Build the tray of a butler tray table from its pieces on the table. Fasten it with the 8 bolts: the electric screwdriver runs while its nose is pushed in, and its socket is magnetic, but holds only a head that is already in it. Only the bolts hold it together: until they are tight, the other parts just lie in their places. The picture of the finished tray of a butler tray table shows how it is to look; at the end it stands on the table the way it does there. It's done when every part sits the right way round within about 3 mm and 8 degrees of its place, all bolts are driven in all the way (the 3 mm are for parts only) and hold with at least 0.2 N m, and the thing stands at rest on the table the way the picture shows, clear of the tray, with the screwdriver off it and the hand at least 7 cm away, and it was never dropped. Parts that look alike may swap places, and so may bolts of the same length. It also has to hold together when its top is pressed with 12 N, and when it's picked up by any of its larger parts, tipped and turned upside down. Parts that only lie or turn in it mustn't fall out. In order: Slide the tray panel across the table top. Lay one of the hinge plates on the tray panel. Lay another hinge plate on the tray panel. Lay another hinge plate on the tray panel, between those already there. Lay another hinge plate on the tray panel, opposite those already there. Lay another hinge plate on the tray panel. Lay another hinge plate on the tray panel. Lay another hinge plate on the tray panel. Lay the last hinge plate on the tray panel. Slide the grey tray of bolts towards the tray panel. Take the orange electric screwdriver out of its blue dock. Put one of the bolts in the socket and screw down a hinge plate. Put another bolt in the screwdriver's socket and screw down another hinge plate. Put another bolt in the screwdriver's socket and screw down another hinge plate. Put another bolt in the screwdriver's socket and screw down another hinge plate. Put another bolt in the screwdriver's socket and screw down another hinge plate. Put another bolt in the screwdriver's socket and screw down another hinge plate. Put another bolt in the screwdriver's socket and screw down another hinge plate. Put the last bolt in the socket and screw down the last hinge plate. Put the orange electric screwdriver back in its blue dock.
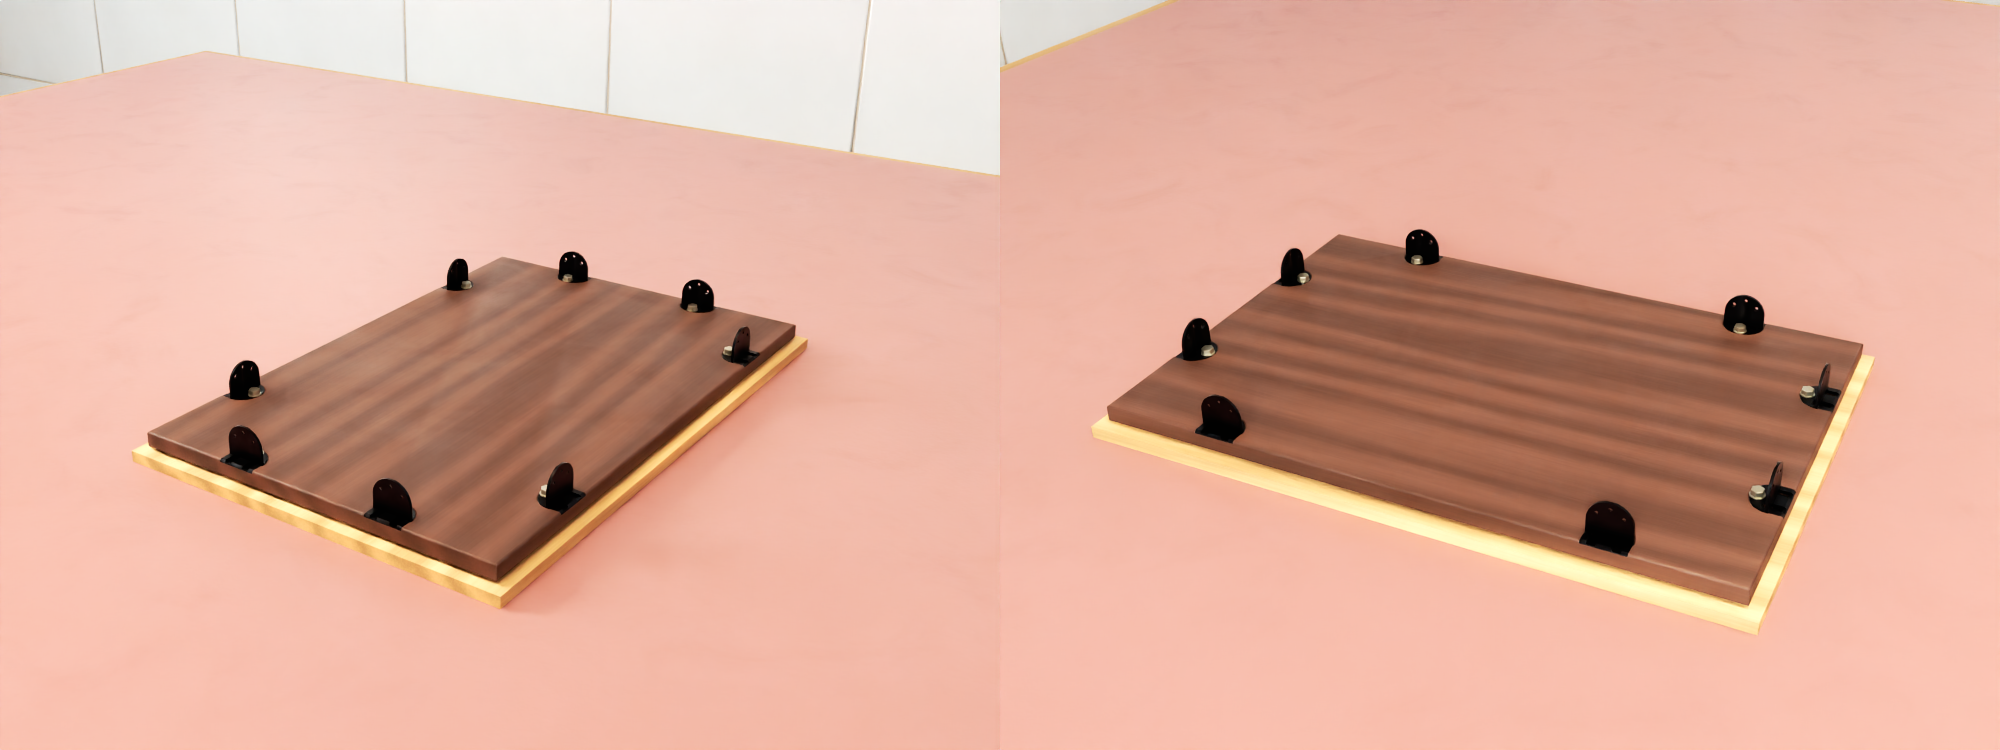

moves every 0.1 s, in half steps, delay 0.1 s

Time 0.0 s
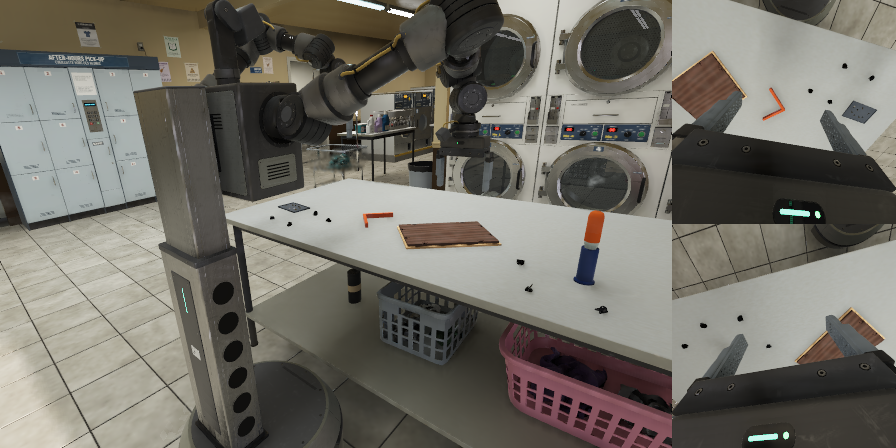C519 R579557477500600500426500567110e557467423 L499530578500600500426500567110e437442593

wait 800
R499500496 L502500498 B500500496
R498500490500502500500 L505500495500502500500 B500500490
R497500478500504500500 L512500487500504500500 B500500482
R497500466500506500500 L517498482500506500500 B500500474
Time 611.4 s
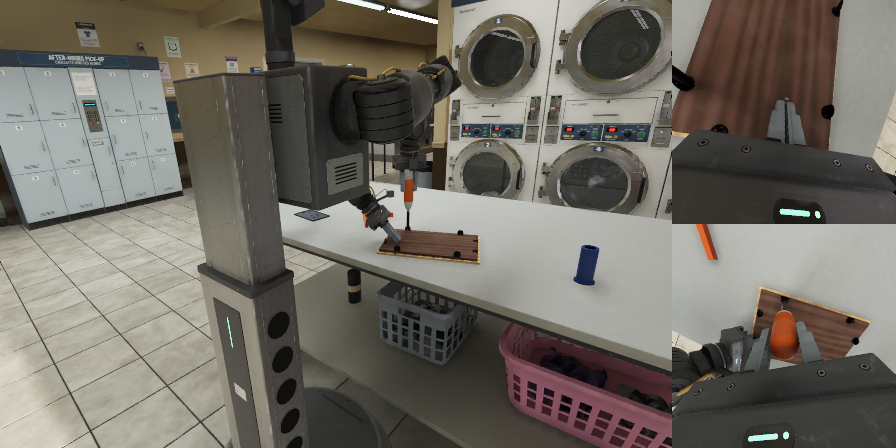C519 R562580567499600500599500516034e568490508 L549617540562575475464500407002e463536593

hold
hold
hold
hold
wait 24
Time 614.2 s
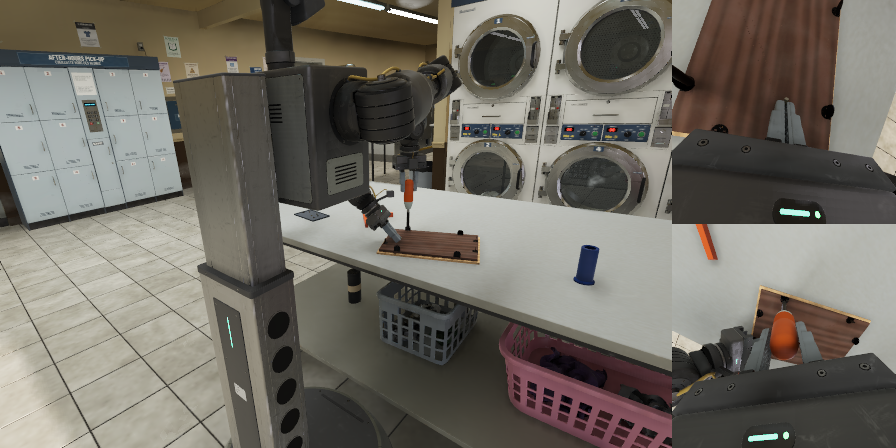C519 R562580567499600500599500516034e568490508 L549617540562575475464500407002e463536593

hold
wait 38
R500498500
R498498498
hold
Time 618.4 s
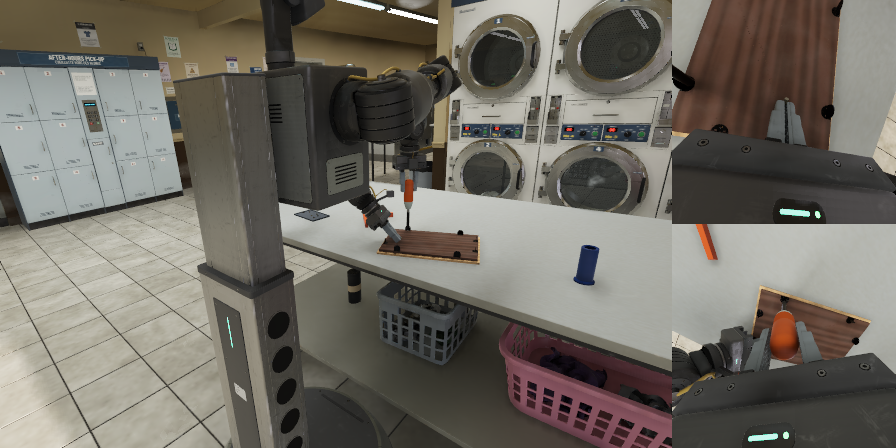C519 R562580567500600500599500516034e568490508 L549617540562575475464500407002e463536593

hold
hold
hold
hold
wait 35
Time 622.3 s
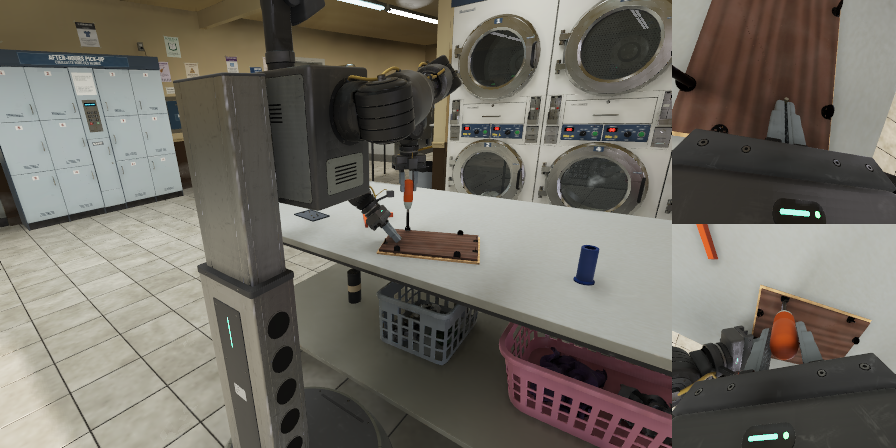C519 R561580567500600500599500516034e568490508 L549617540562575475464500407002e463536593

hold
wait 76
R500498502
hold
hold
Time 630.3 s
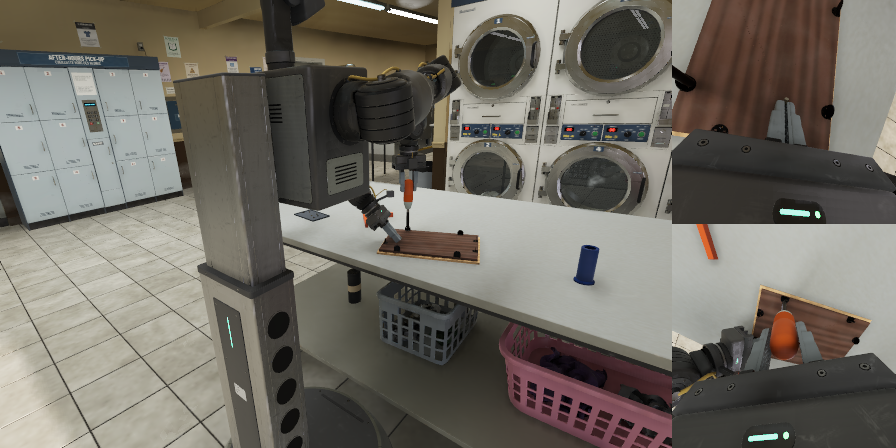C519 R561580567500600500599500516034e568490509 L549617540562575476464500407002e463536593

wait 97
R500500500
R500502500
R500504500
R498504500
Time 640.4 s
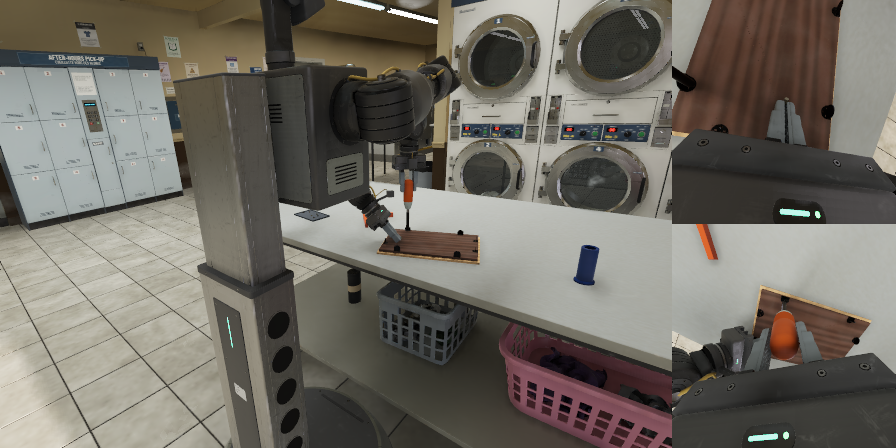C519 R561580567500600500599500516034e568490509 L549617540562575476464500407002e463536593

R498504500
R498508500
R500512500
R500512500
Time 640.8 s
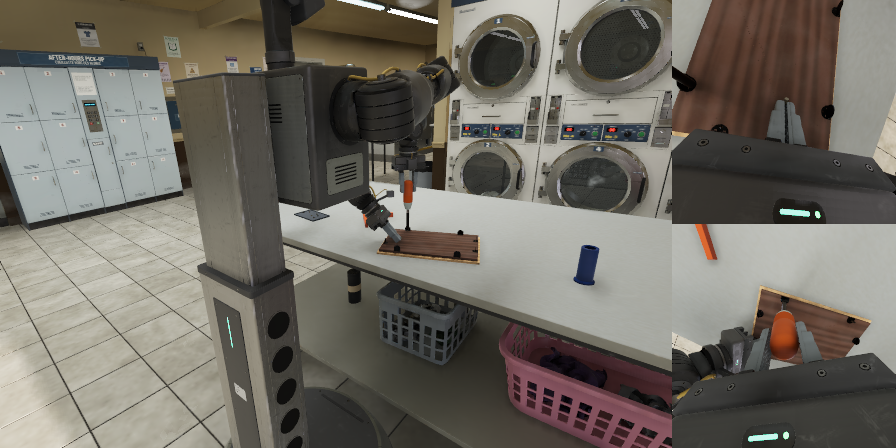C519 R561581567500600500599500515034e568491509 L549617540562575476464500407002e463536593

R500512498
R500512498
R500512498
R500514500
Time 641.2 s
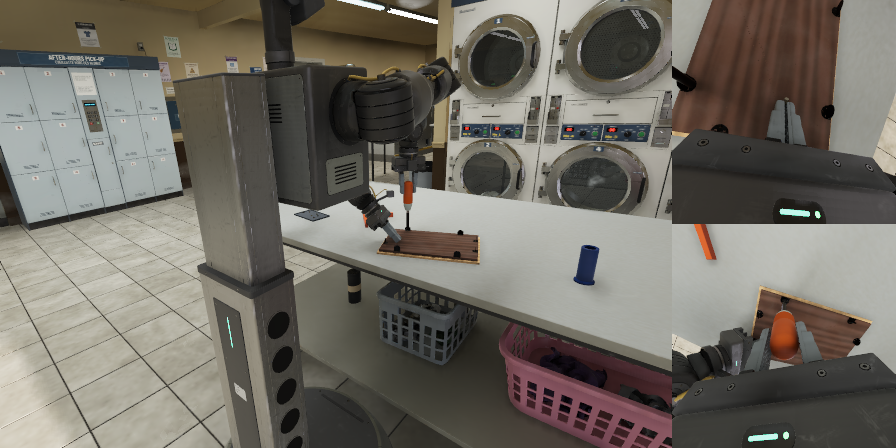C519 R561582567501600501599499516034e568491509 L549617540562575476464500407002e463536593

hold
hold
hold
hold
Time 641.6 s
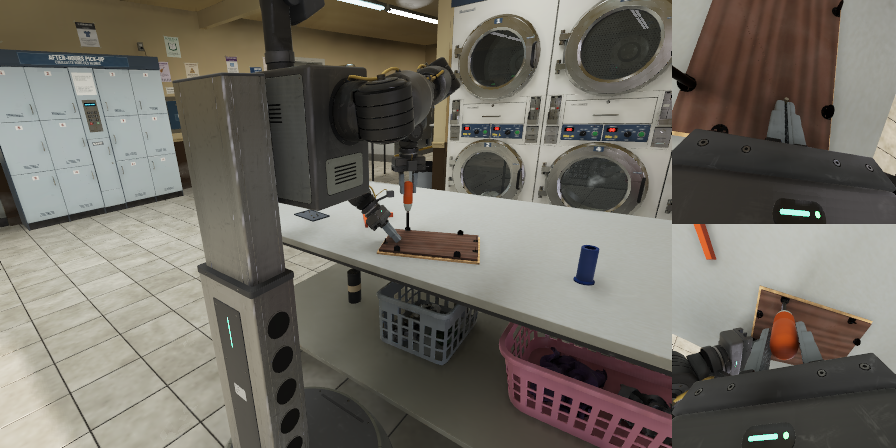C519 R561582567500600501599500515034e568491509 L549617540562575476464500407002e463536593

hold
hold
hold
hold
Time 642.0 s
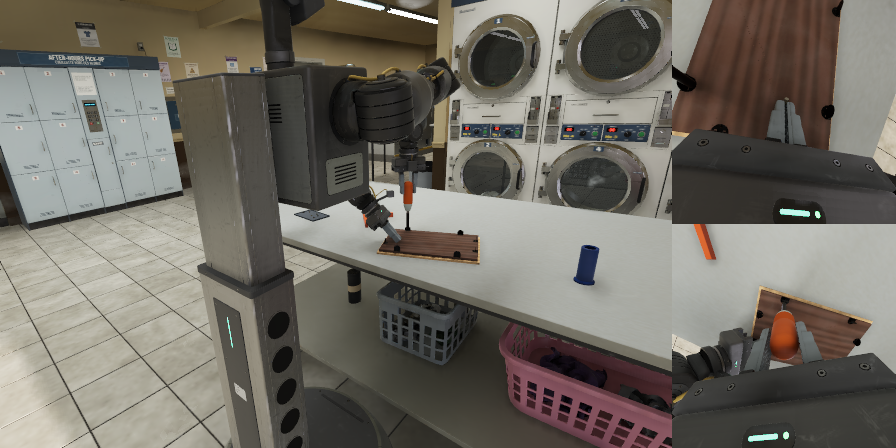C519 R561582567500600501599500515034e568492509 L549617540562575476464500407002e463536593

hold
hold
hold
hold
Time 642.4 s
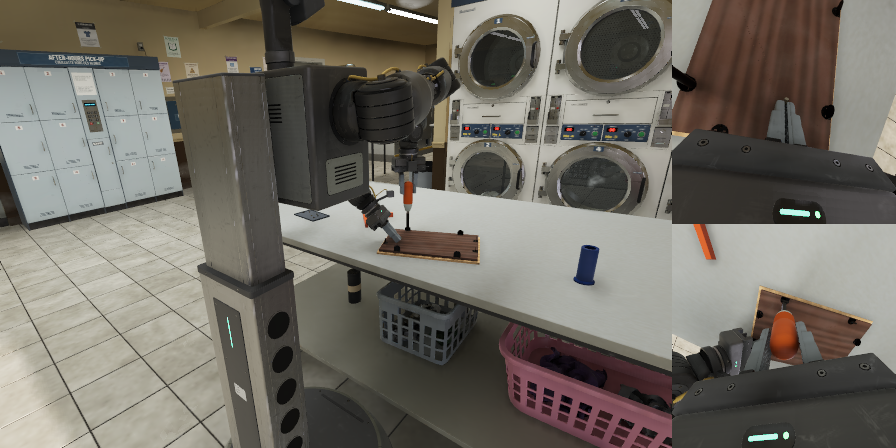C519 R561582567500600501599500515034e568492509 L549617540562575476464500407002e463536593

hold
hold
hold
hold
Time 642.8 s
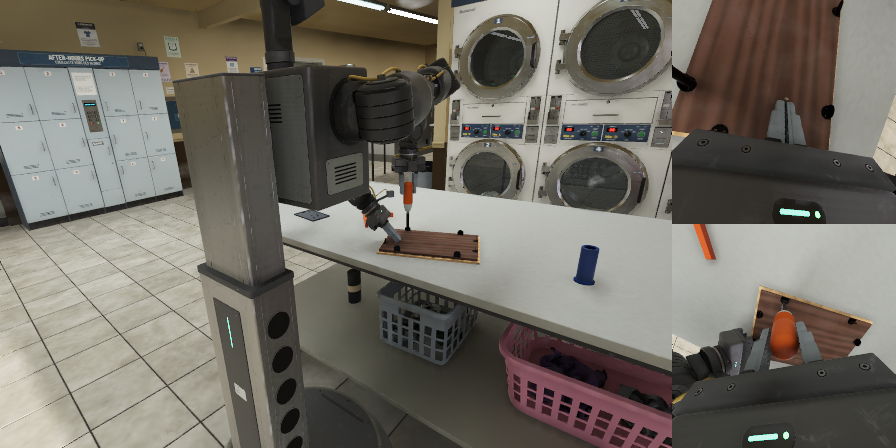C519 R561582567500600501599500515034e568492509 L549617540562575476464500407002e463536593

hold
hold
hold
hold
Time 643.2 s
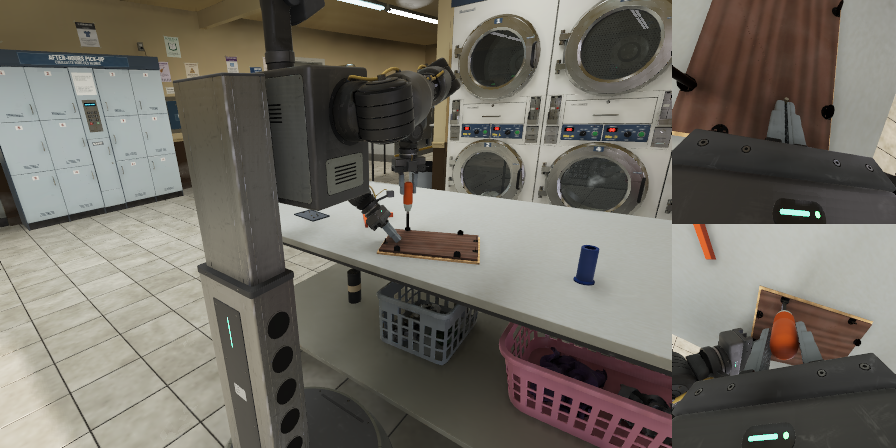C519 R561582567500600501599500515034e568492509 L549617540562575476464500407002e463536593

hold
hold
hold
hold
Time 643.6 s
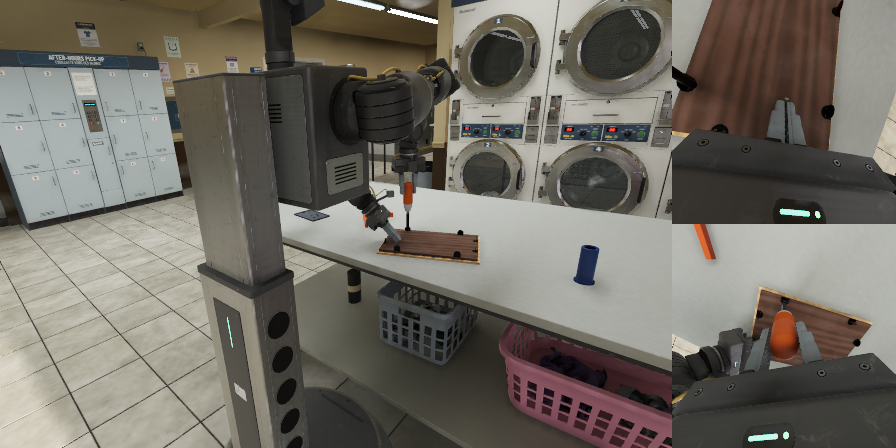C519 R561582567500600501599500516034e568492509 L549617540562575476464500407002e463536593

hold
hold
hold
hold
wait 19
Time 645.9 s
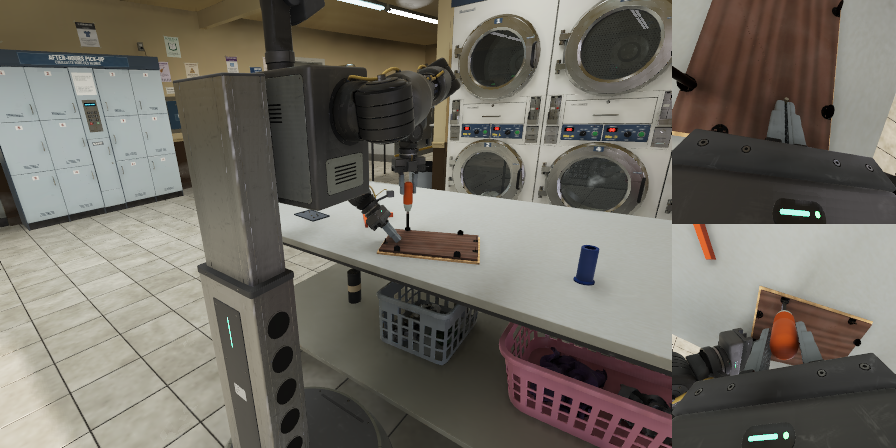C519 R561582567500600501599500516034e568492509 L549617540562575476464500407002e463536593

hold
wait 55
R500506498
R500498498
R499486496
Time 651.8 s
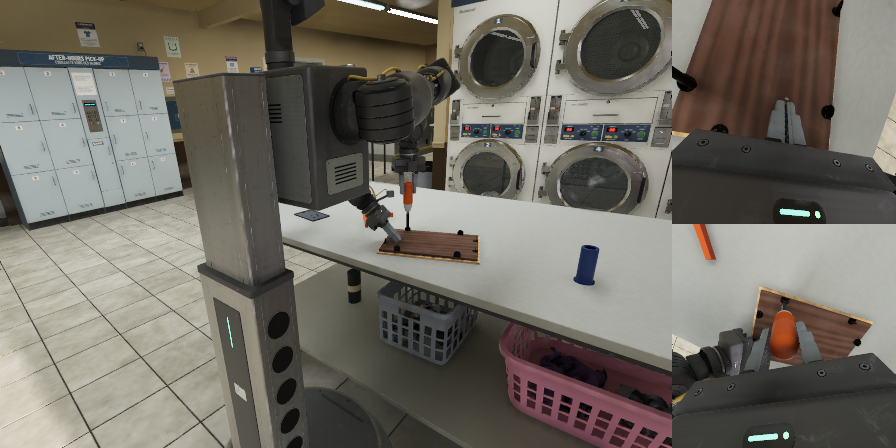C519 R561582567500600501599500516034e568492509 L549617540562575476464500407002e463536593

R499468496
R498446492499502504500
R503434477504512507500
R509440455508522510500
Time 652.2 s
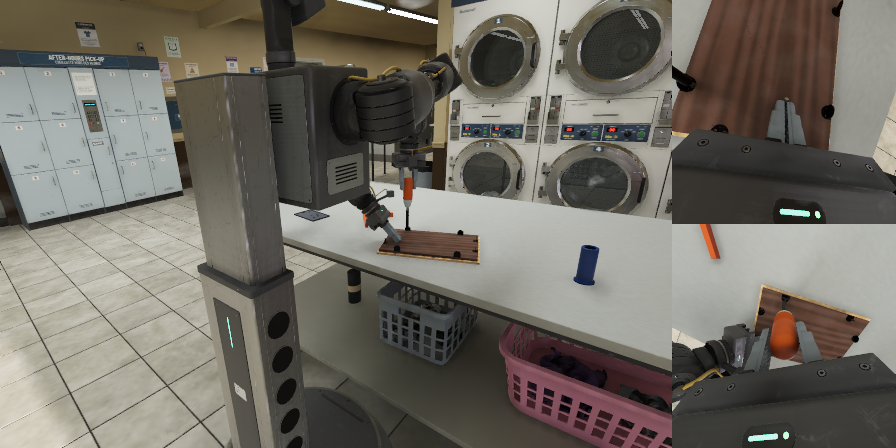C519 R561576566499600500599501515034e569488508 L549617540562575475464499407002e463536593

R518452424512538518500
R523466399514550528500e641496370 L500504500
R530476379514562538500 L500498500
R533486370513568542500 L500490498500500502500
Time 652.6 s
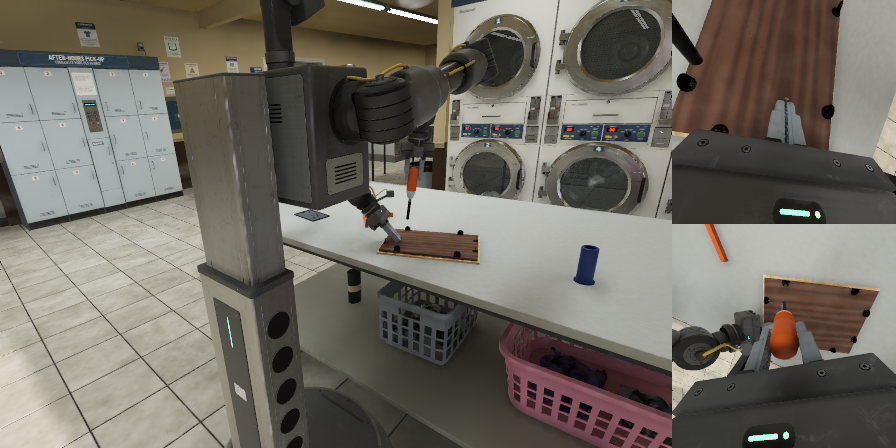C519 R564566553489599510599512492033e590483489 L549617540562575475464499407002e463536593

R535496363510570547500 L503476495500504502500
R531500364507566550500 L504466491500512502500
R526506377503558549500 L510460481500522502500
R517512402501548543500 L512462471500530502500
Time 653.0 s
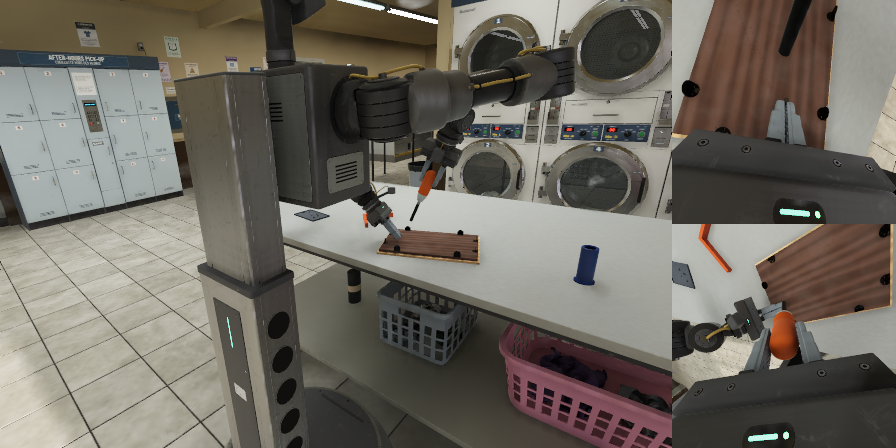C519 R570565527468591528577542452034e614494450 L550613539560575474461499408002e464532594

R507520437499534531500 L517468466500536500500
R497524466498522521500 L515478466500536498500
R490520492e500514480 L511486475498528498500
R490514502 L507492484498518498500e519490494
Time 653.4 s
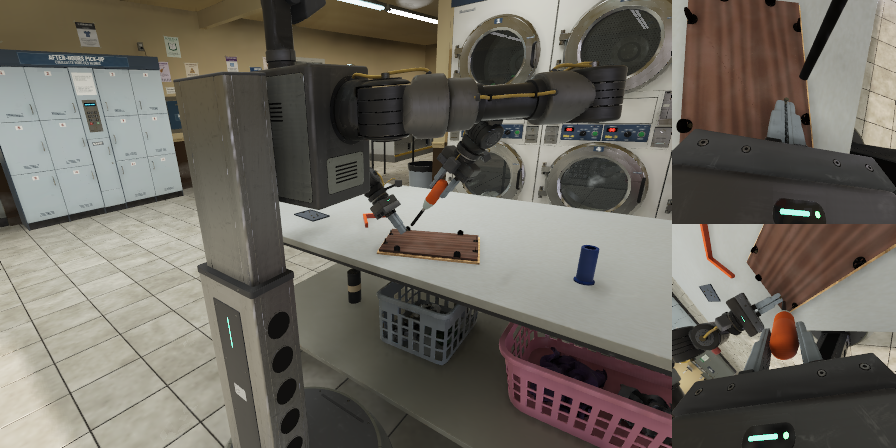C519 R572568512457582538551557435034e618503427 L553606532553576461441500420002e470526593

R493504504
hold
R499502496
L500500498
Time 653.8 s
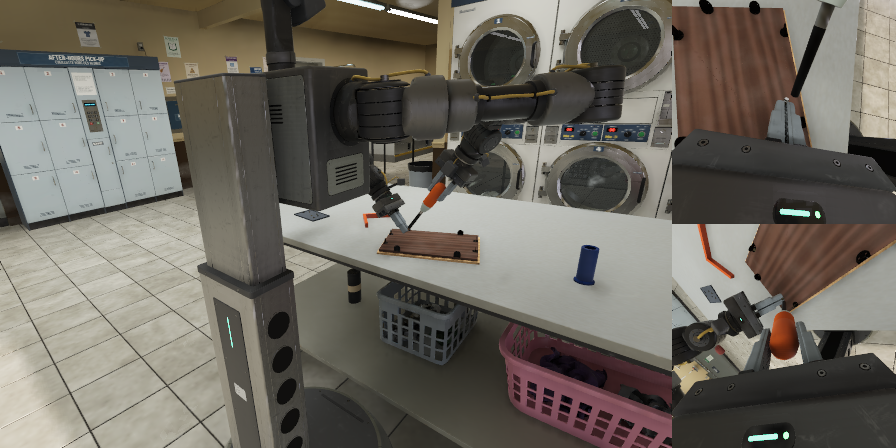C519 R571570512457582538549557434034e618503427 L554605530550575456434499425002e473524592

hold
hold
hold
hold
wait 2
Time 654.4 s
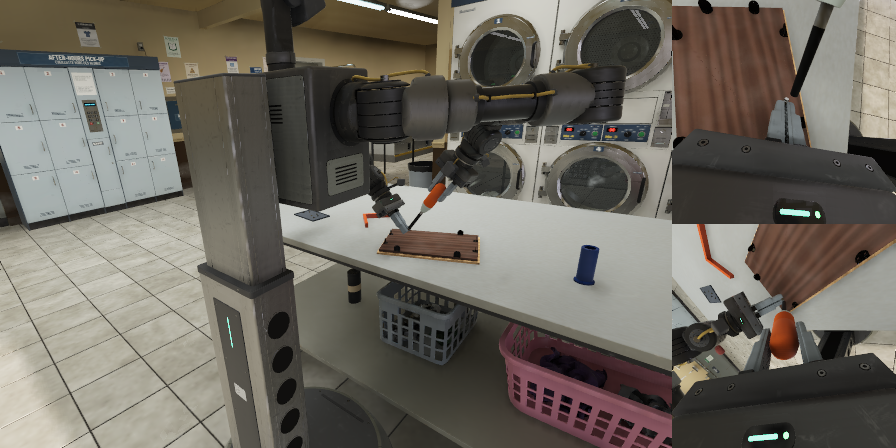C519 R571571512457582538549557434034e618503427 L554605530550575456434499424002e473524592

hold
L500500500500502500500
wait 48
R500498502
R501500506
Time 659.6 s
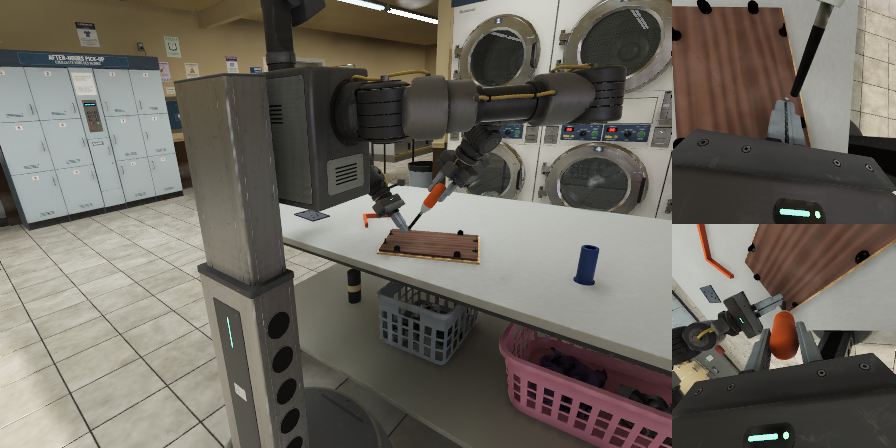C519 R571571512457582538549557434034e618503427 L554606530549575456434499425002e473524592

R502502508
R502504508
R501502506 L498498500
R499502504
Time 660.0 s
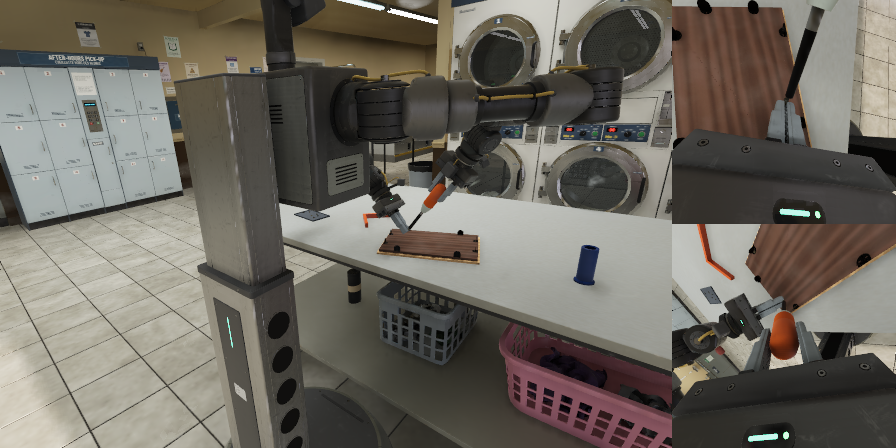C519 R572571514457582538549557434034e618504428 L554606530549575456434499425002e473524592

hold
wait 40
R498498500
R496498501
R494500501
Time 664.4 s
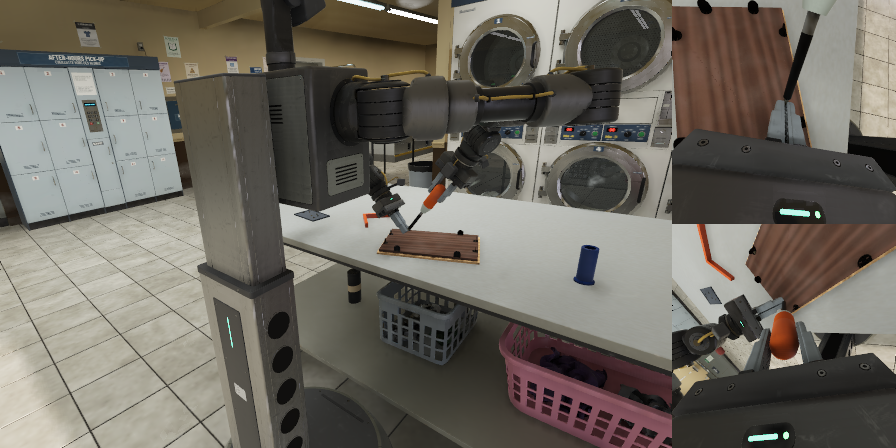C519 R571572514457582538549557434034e618504429 L554605530549575456434499425002e473524592

R496502501504494499500
R498500500516472488500
R498500500528448477500
R498498500538428467500
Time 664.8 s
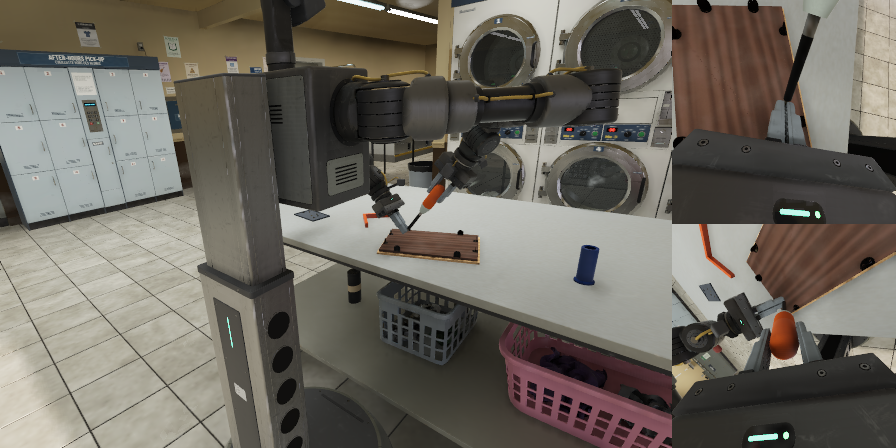C519 R571572515456581538555558440034e618504429 L553606530549575456434499425002e473524592

R496498501543420464500
R498498500547416461500
R498498500547416463500
R498498498543420464500
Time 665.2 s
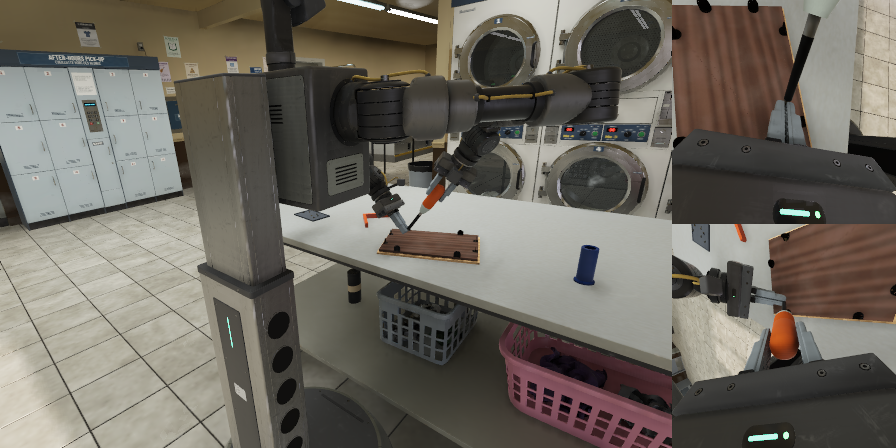C519 R571572515457582538587549496034e618504429 L553606530549575456434499425002e473524592

R498500498540426467500e500490502
R498500500531442475500
R498502500521462483500
R498504500510480492500
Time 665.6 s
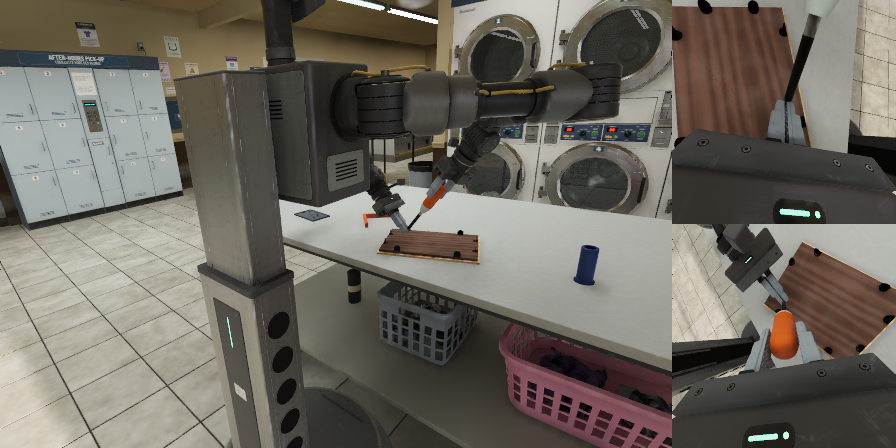C519 R571572515456581538584522550034e618502429 L554605530549575456434499425002e473523591

hold
hold
hold
hold
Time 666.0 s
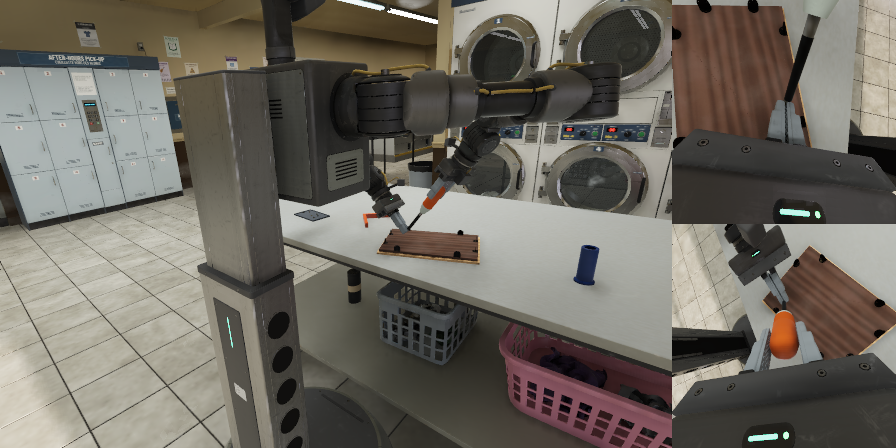C519 R571572515456581538580516558034e618502430 L553606530549575456434499425001e473524591

hold
hold
hold
hold
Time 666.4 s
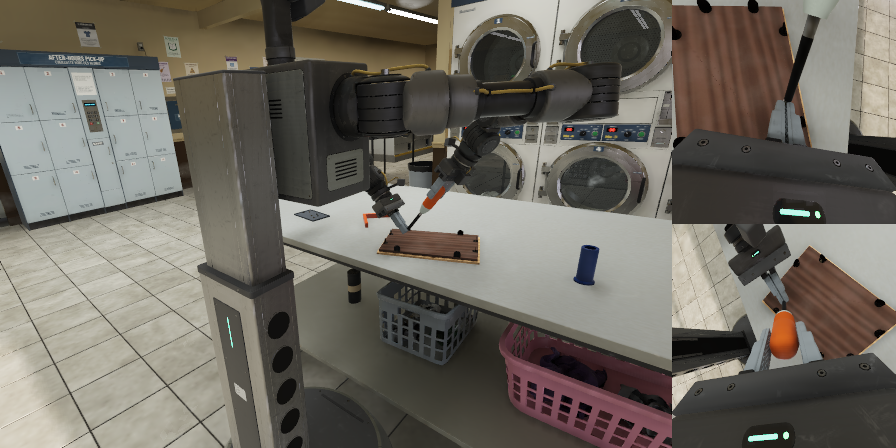C519 R571572515456581538580516558034e618502430 L553606530549575456434499425001e473524591

hold
hold
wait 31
R500498498
R500498498492516508500
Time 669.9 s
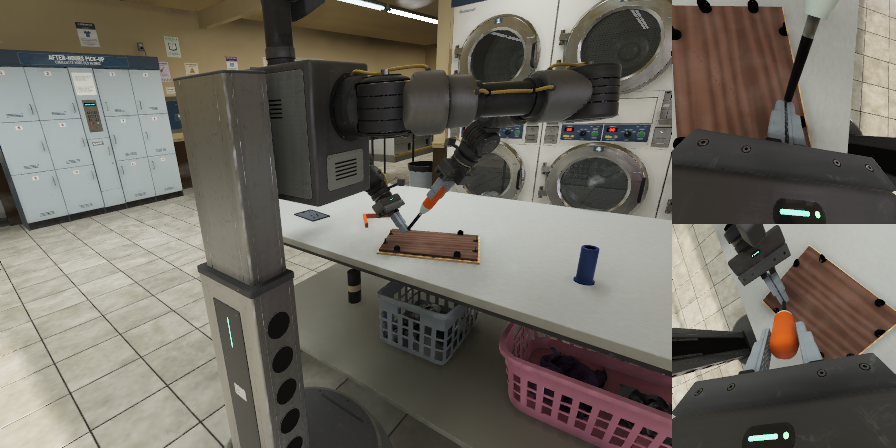C519 R571572515456581538580516558034e618502430 L553606530549575456434499425002e473523591

R500498500480540519500
R498498500468562530500
R498498502459576536500
R498498502455584539500
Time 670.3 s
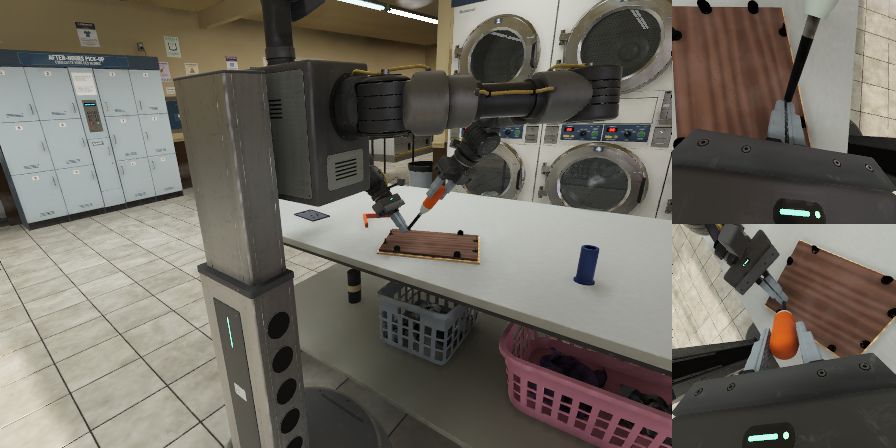C519 R571572514456581538588532534034e618503429 L554605530549575456434499425002e473524591

R498498502455584539500
R500500500455584539500e500502500
R500498500457580538500
R498500500466566532500
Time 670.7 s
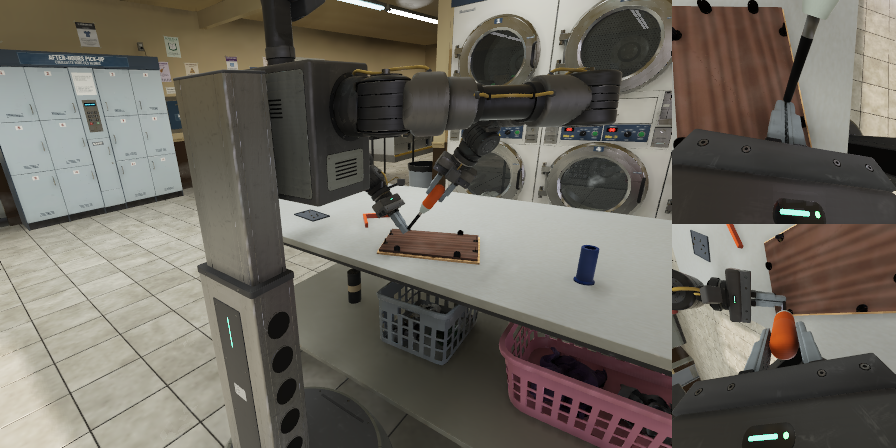C519 R571572515456581538577556469034e618505429 L553605530549575456434499425002e473523591

R498500498476546522500
R498498500487528513500
hold
hold
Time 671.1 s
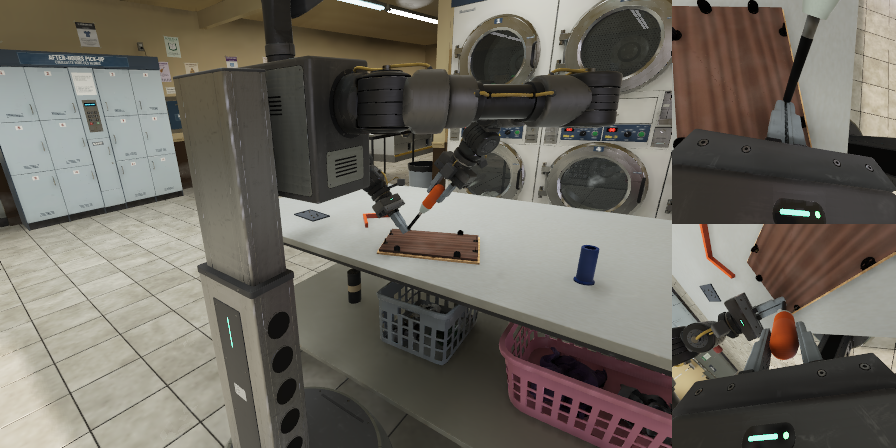C519 R571572515457581539550557435034e618505429 L554605530549575456434499425002e473523591

R498500500500500500500
hold
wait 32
R500498498
R500496498
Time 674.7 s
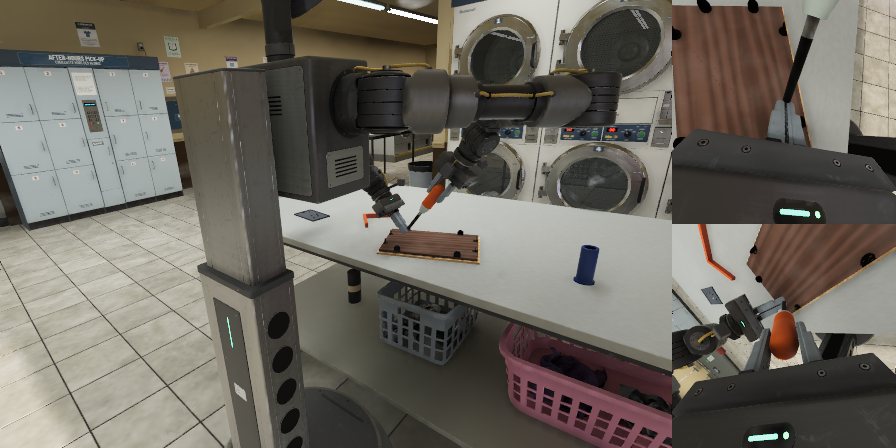C519 R571572515457581539549557434034e618506429 L553606530549575456434499425002e473523591

R502494498
hold
hold
hold
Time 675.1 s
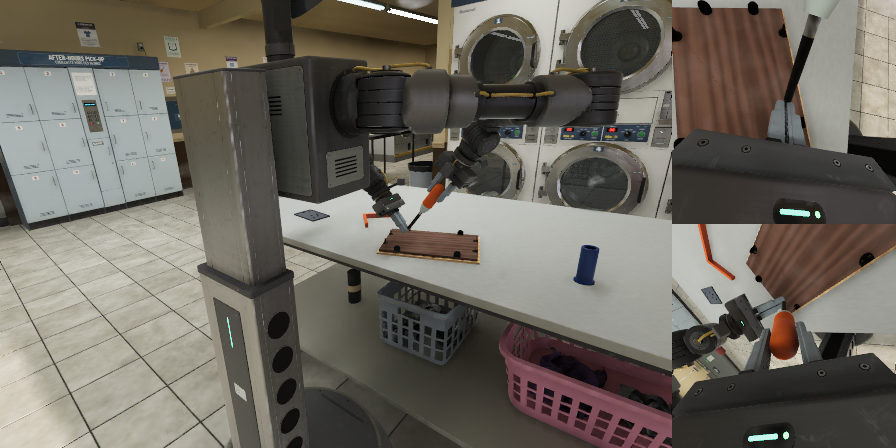C519 R571571514457581538549557434034e618505429 L554605530549575456434499425002e473523591

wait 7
R500496498
hold
R498494492
R498494490500500502500
R497492488
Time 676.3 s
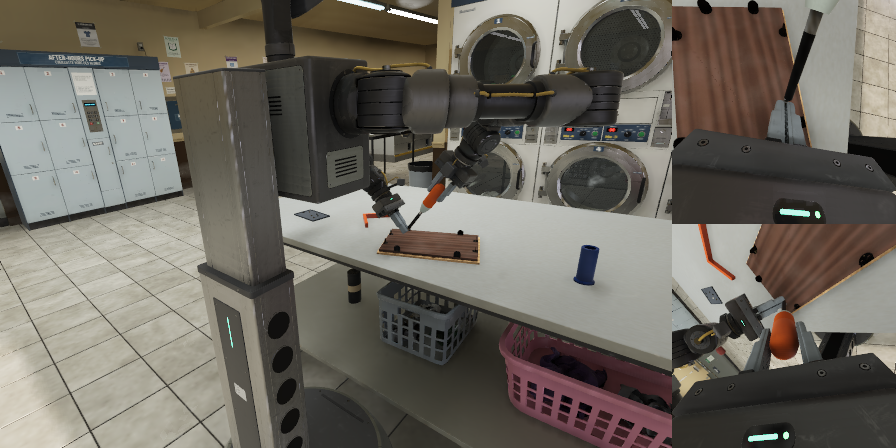C519 R571571514457581538549557434034e618505428 L554605530549575456434499425002e473523591

R496494491
L500500500
hold
hold
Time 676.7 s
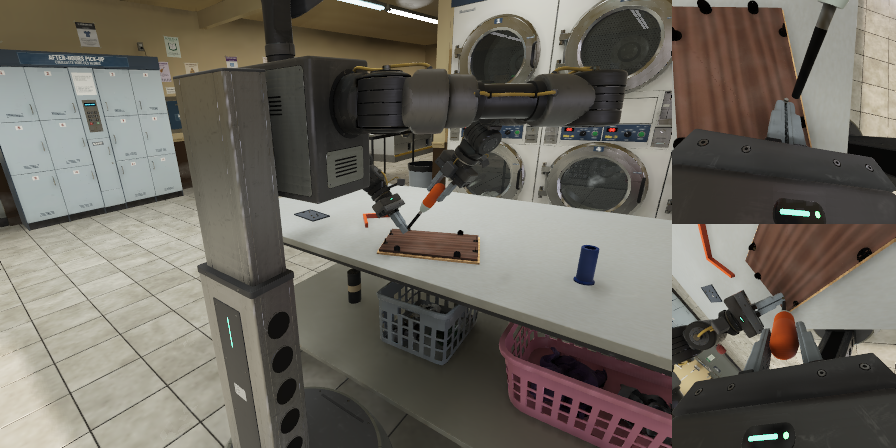C519 R570570512456581539549558434034e618505426 L554605530549575456434499425002e473523591

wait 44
R500498502
R503500503
R506502507
R506502507
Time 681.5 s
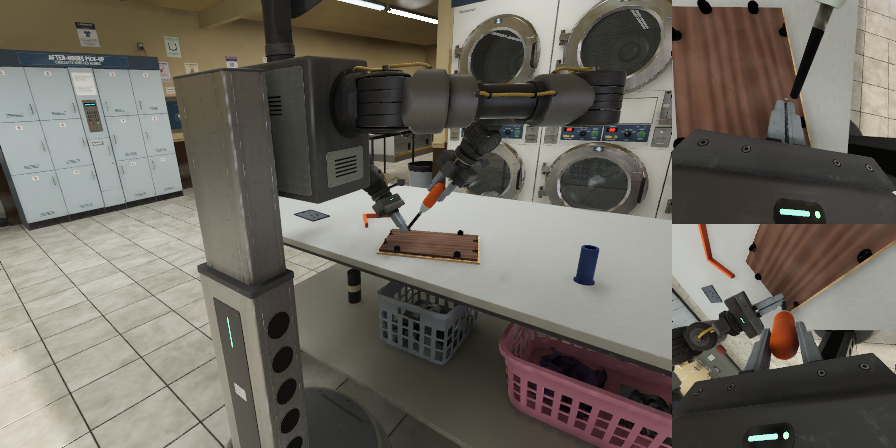C519 R571571513456581539549557434034e618505427 L554605530549575456434499425002e473523591

R503502505
R501504504
hold
R498500500
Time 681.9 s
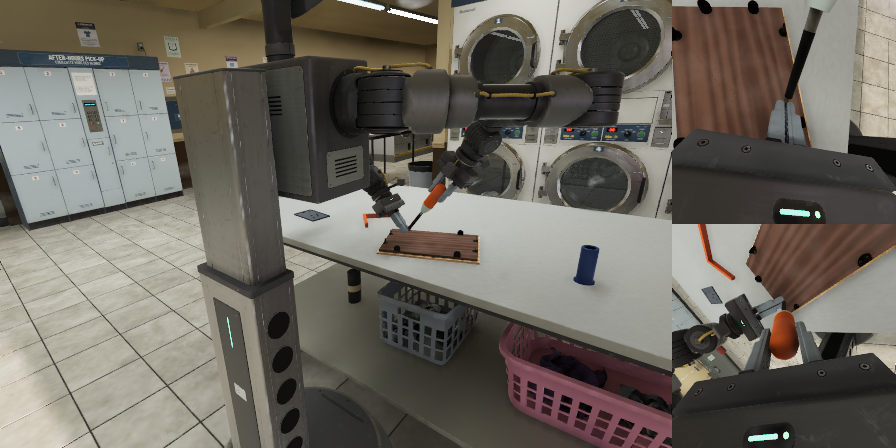C519 R572572514456581539549558434034e618505428 L554605530549575456434499425002e473523591

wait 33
R500500502
R501502504
R499502504
R497500503504496499500
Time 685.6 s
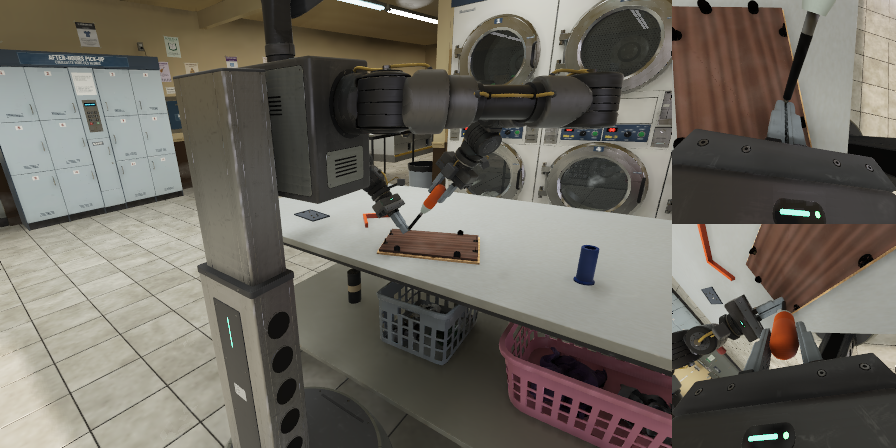C519 R572572514456581539549558434034e618506428 L554605530549575456434499425002e473523591

R498498500514476489500
R498498500528450477500
R498498500538430469500
R498500502543420464500 L500498500
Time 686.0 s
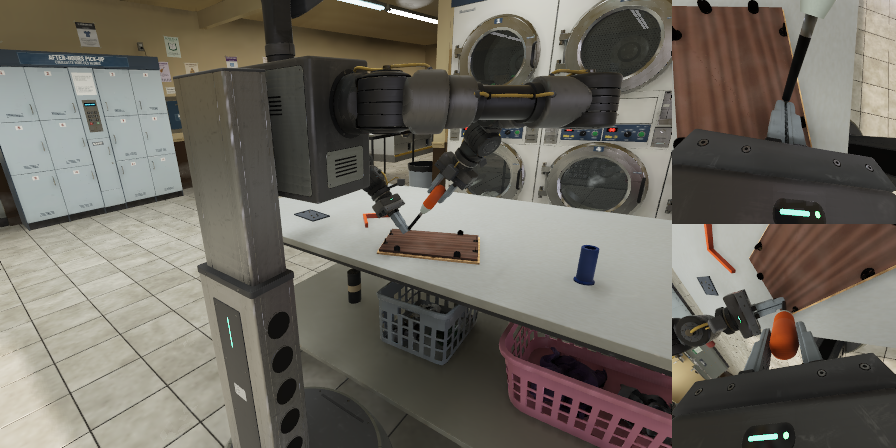C519 R571572515456581539563559449034e618506429 L554606530549575456434499425002e473523591

R498500500547416461500e501488506
R498500500547414461500
R496498501545420463500 L500498498
R498500498540426467500
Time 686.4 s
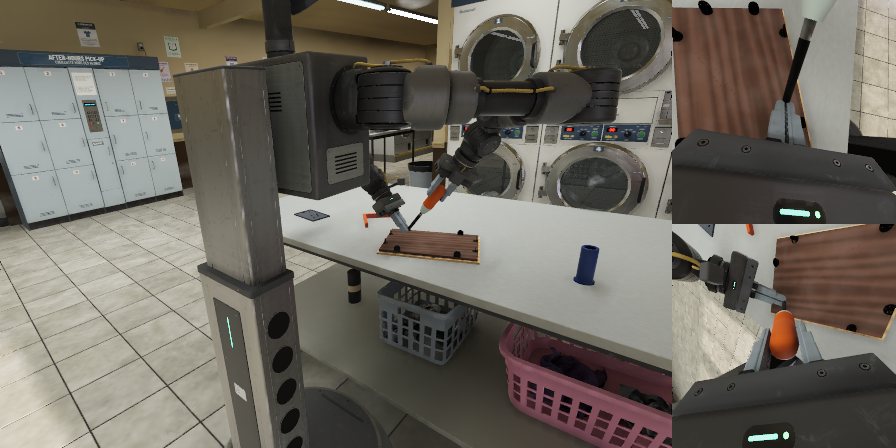C519 R571572515456581538589544511034e618504430 L554605530549575456434499425001e473522591

R500498500531440473500
R500500502521460483500
R498500500512480491500
R498498500505492497500
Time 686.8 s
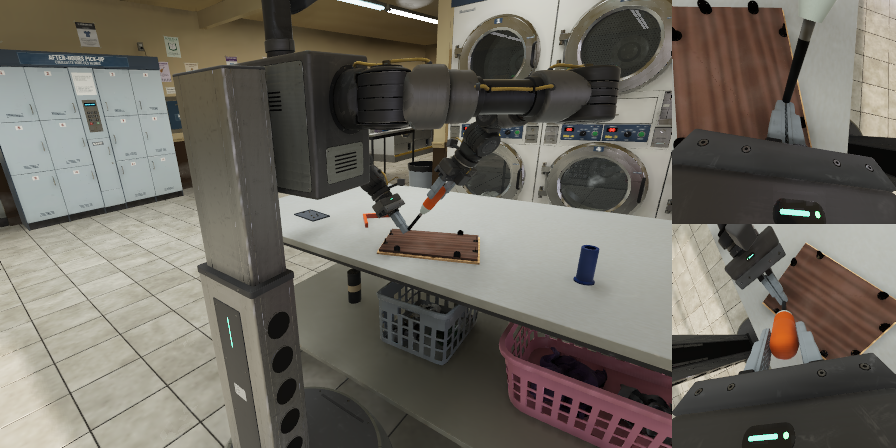C519 R571573515455581538582520554034e618503430 L554605530549575456434499425001e473522591

hold
R500498500
hold
hold
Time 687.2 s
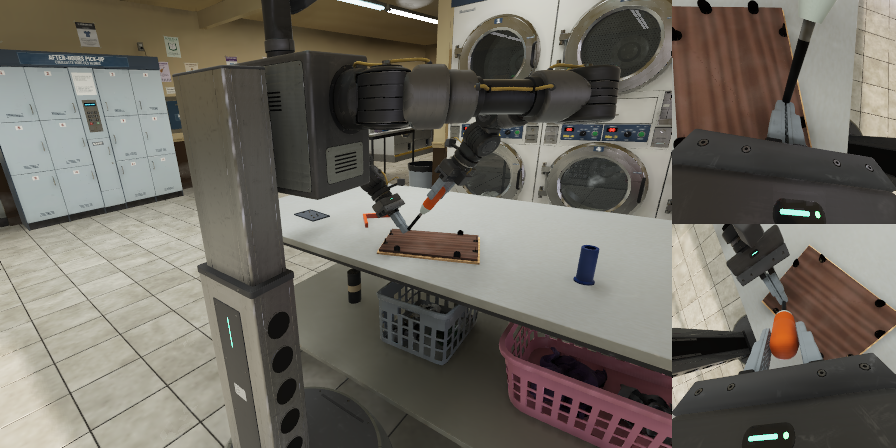C519 R571573515455581538580517558034e618503430 L554605530549575456434499425001e473522591

hold
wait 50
L500498500500500500514
L500500500500500500506
hold
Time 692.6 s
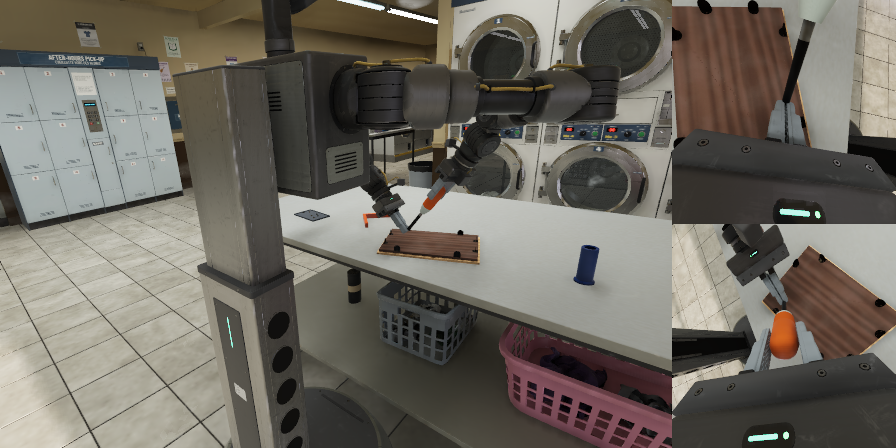C519 R571573515455581538580517558034e618503430 L554605530549575456434499425002e473522591

hold
hold
R502494498 L497496503
R505488497 L491490506
